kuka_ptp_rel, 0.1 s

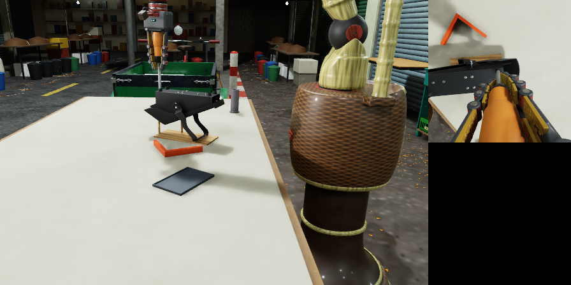R joints -2 24 19 78 -1 57 117, 693 18 267, 2 -2 -100, 91 -42 3, 25. Torso joints 215. Base. Camera 455 1289 400, 3 -95 -31, -100 -3 1

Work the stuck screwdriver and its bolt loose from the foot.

GRIP(6.6)
